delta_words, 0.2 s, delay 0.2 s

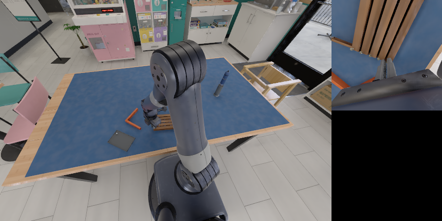R -80 647 355, 0 100 -1, 71 -1 -71, 6. Base. Camera 687, 0 80 60, 100 0 0

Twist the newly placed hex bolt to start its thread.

R down 1 cw 34 close 2 B500500500
